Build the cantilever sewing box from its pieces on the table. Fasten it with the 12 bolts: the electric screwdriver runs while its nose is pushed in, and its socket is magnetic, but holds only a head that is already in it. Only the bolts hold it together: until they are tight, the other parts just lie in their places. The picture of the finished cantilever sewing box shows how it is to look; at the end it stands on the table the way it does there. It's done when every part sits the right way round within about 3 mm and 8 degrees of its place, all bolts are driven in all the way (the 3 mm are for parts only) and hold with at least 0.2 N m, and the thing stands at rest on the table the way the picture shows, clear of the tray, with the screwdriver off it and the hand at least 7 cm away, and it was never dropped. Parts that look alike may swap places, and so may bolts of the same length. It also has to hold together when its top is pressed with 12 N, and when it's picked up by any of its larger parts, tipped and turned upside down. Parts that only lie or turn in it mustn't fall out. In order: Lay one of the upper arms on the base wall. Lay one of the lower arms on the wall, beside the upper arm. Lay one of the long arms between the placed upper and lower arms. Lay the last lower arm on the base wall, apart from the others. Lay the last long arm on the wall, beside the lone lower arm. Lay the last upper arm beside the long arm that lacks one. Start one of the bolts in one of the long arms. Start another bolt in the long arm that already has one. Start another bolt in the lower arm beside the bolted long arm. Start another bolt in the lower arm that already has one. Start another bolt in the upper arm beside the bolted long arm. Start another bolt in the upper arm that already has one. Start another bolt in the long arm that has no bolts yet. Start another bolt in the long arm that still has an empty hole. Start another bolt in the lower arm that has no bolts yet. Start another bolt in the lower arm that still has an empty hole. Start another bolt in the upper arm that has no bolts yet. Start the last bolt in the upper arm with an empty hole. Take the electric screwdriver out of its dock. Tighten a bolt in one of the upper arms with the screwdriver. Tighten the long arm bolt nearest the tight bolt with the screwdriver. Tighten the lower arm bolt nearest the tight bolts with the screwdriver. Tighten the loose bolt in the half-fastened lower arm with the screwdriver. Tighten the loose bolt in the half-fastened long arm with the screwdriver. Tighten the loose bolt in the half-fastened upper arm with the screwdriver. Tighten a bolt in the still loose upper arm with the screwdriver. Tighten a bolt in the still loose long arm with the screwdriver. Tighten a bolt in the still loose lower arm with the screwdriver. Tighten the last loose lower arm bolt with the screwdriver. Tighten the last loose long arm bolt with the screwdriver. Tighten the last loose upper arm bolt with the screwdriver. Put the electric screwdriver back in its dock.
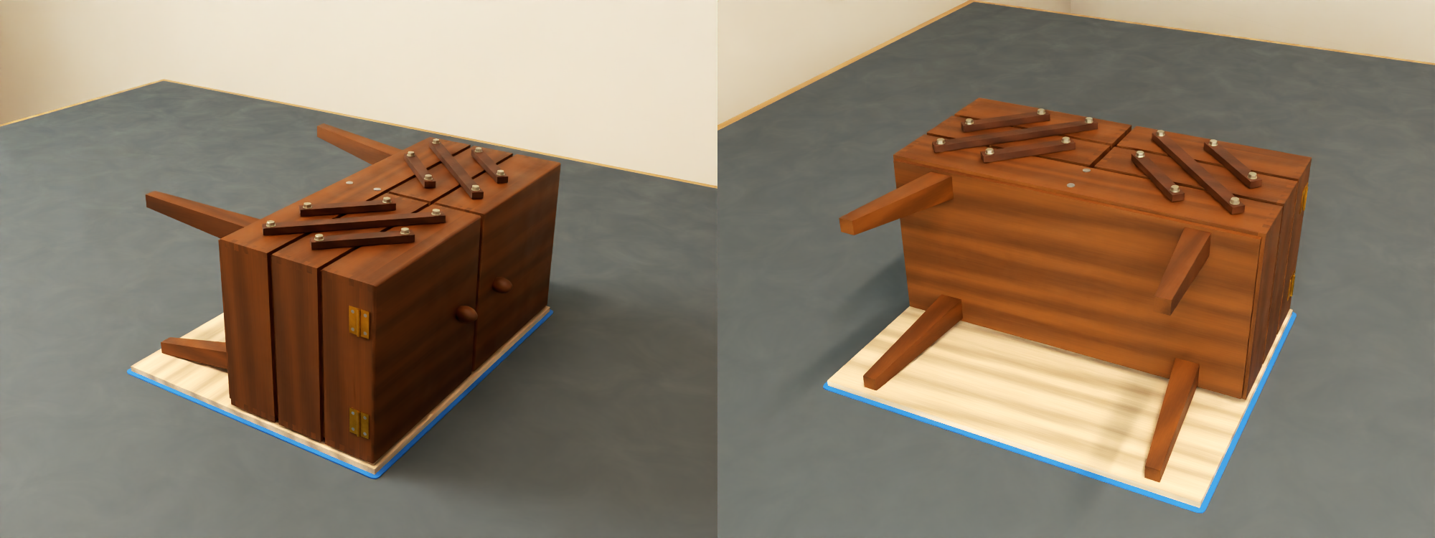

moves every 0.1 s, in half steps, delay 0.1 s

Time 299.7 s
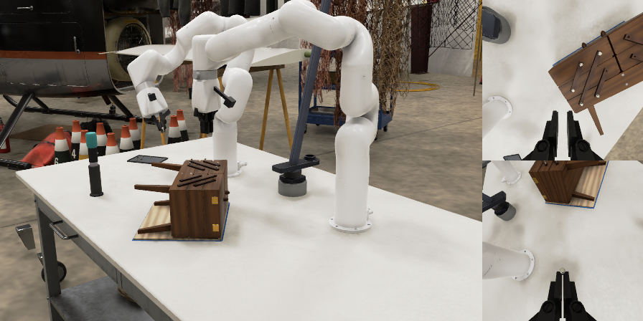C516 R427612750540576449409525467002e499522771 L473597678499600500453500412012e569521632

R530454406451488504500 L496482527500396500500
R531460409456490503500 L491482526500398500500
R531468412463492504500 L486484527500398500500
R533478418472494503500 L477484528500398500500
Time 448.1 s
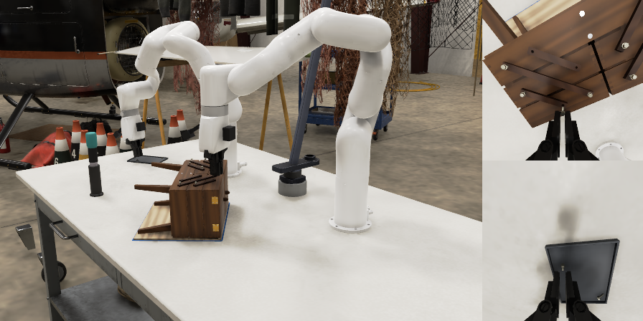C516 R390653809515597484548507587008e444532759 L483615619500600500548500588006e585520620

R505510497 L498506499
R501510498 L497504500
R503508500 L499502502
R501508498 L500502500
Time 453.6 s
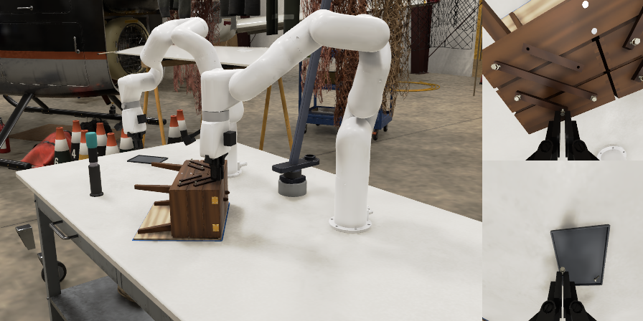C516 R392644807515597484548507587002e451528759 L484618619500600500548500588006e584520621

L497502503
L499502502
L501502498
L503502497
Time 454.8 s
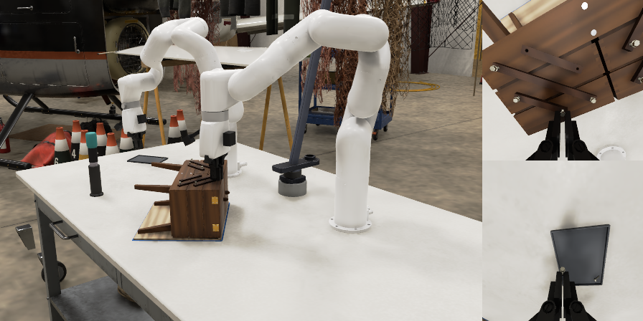C516 R392644807515598484548507587002e451528759 L483619619500600500548500588006e583520621

hold
L500502500
hold
L501502498
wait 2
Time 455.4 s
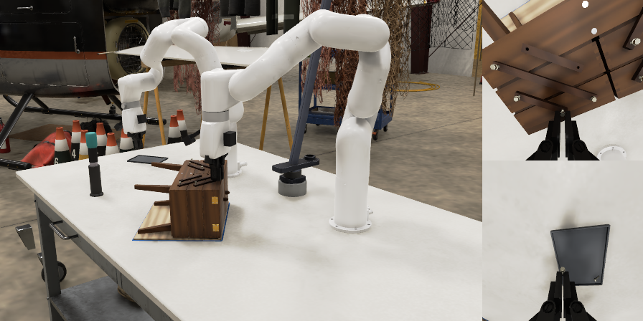C516 R392644807515598484548507587002e451528759 L484619619500600500548500588006e584520621

L500502500
hold
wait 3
L497502503
hold
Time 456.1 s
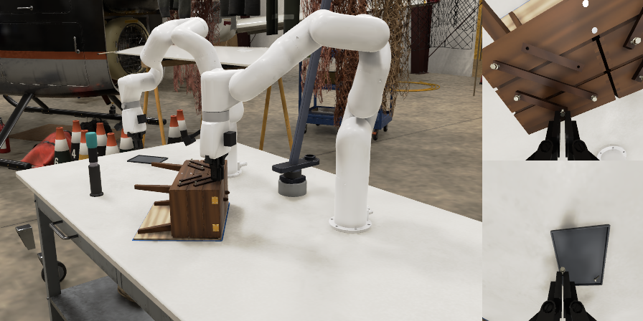C516 R392644807515598484548507587002e451528759 L484619619500600500548500588006e584520621

L497502500
L500502497
L503502497
L505502497
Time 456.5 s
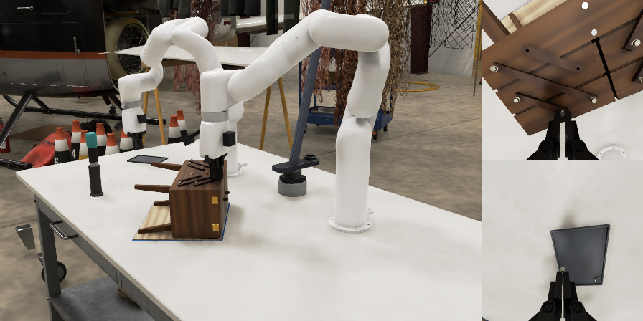C516 R392644807515598484548507587002e451528759 L483619619500600500548500588006e583520621

L503502500
L500502503
L496502505
hold
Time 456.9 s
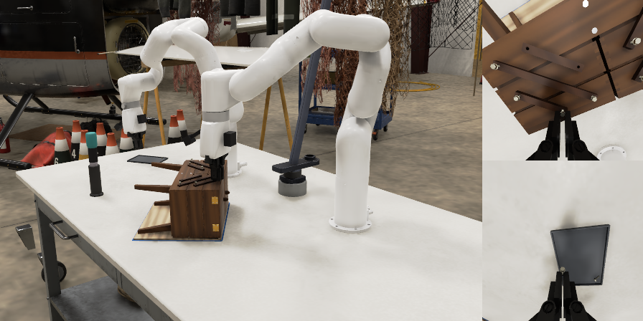C516 R392644807515598484548507587002e451528759 L484619619500600500548500588006e584520621

L498502499
L501502496
L504502495
L505502497
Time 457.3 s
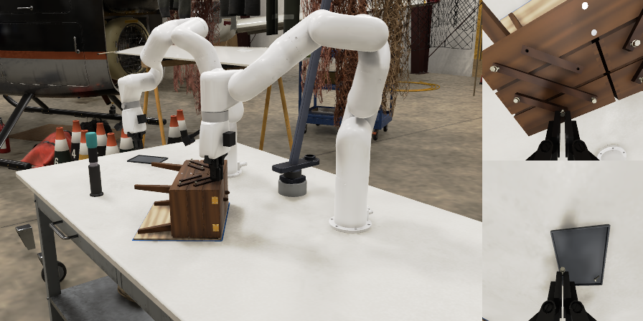C516 R392644807515598484548507587002e451528759 L483619619500600500548500588006e583520621

L504502501
L503502503
L502502501
hold
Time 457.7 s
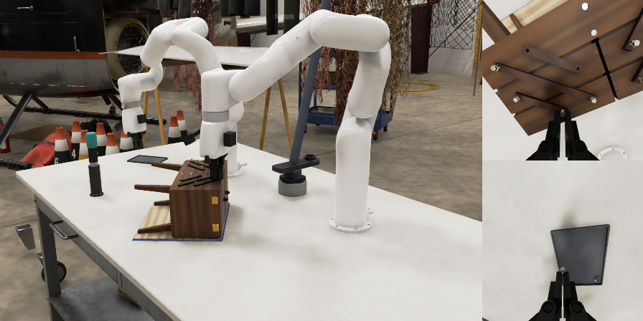C516 R392644807515597484548507587002e451528759 L483619619499600500548500588006e584520621

L500504500
hold
hold
hold
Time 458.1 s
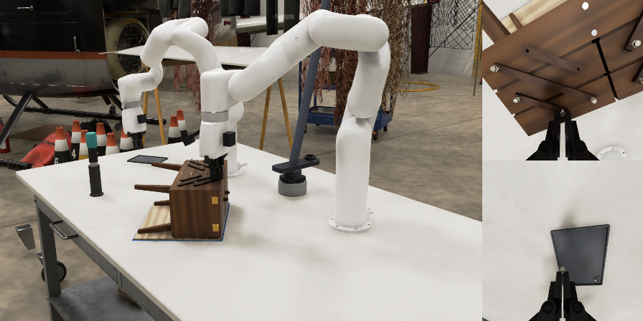C516 R392644807515598484548507587002e451528759 L483619619500600500548500588006e583520621

hold
hold
hold
hold
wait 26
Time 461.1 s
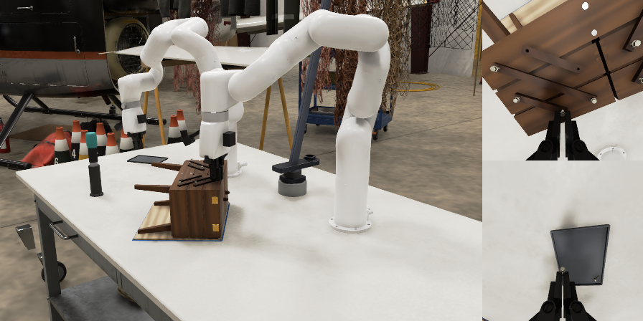C516 R392644807515598484548507587002e451528759 L483619619500600500548500588006e583520621

hold
hold
hold
hold
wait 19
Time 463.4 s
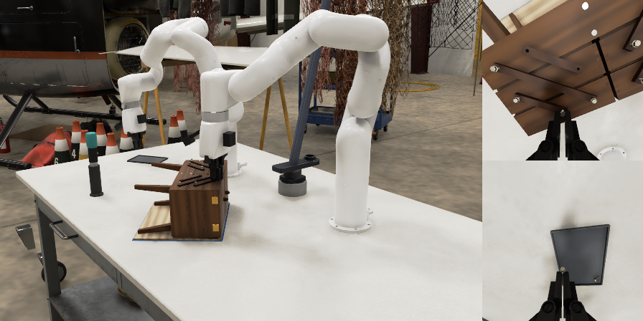C516 R392644807515598484548507587002e451528759 L483619619500600500548500588006e583520621

hold
hold
hold
hold
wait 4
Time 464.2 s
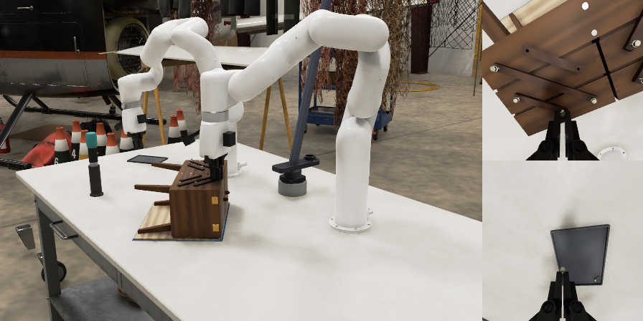C516 R392644807515598484548507587002e451528759 L483619619500600500548500588006e583520621

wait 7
L503502500
hold
hold
L504502498
hold
hold
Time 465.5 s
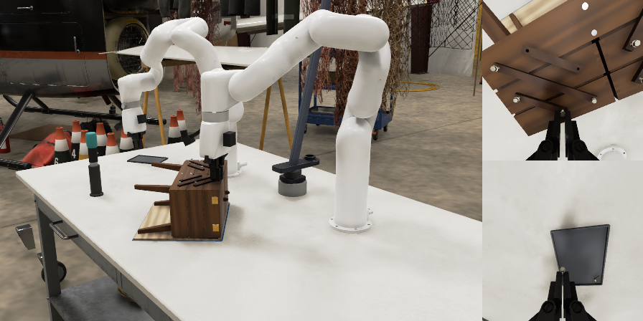C516 R392644807515597484548507587002e451528759 L483619619499600500548500588006e583520621

hold
hold
hold
hold
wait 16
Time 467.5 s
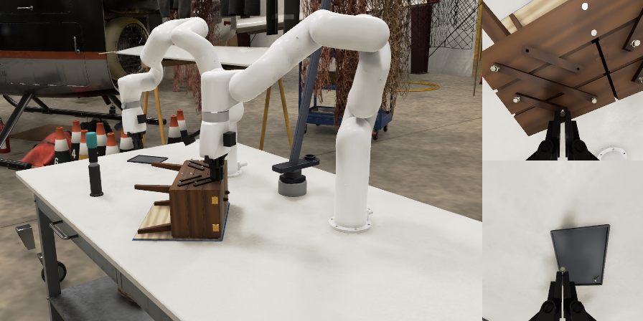C516 R392644807515598484548507587002e451528759 L483619619499600500548500588006e584520621

hold
hold
hold
hold
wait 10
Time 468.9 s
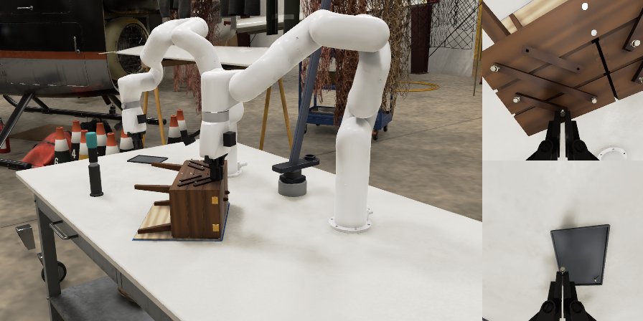C516 R392644807515598484548507587002e451528759 L483619619499600500548500588006e584520621

hold
hold
hold
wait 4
L501502498498510499500
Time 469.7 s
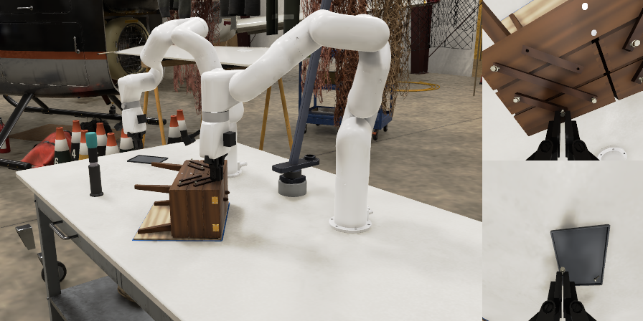C516 R392644807515598484548507587002e451528759 L483619619499600500548500588006e584520621

L500502497498534499500
L497504495498564499500
L492504494501588498500
L489504494500606500500
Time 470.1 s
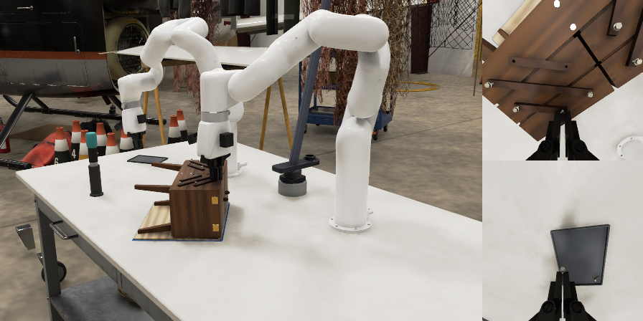C516 R392644807515598484548507587002e451528759 L483619618500600500574500568006e583520621

L490504497499612502500e489500491
L488504498497616500500
L489504501500616500500
L492504504500614500500
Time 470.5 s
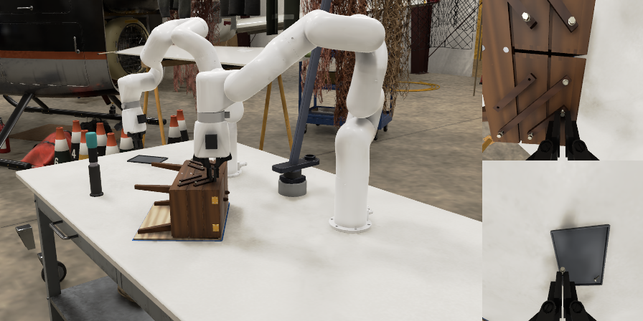C516 R392644807515598484548507587002e451528759 L480619618500600500600500493006e580520620

L492506506500616500500
L494506508500614500500
L497506510500616500500
L498506512500616500500
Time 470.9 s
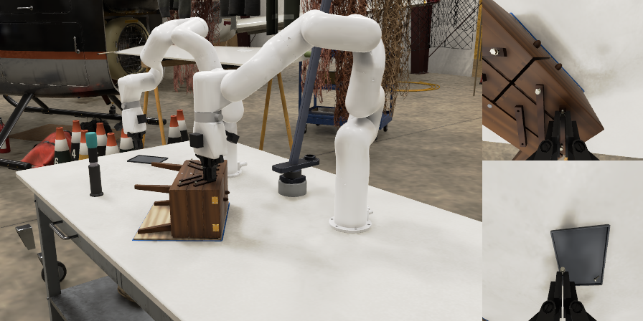C516 R392644807515598484548507587002e451528759 L478619619499600500562501422006e578520620

L500506513500616500500
L503506513501616498500e498500490
L506506512501614498500
L507506511500618500500
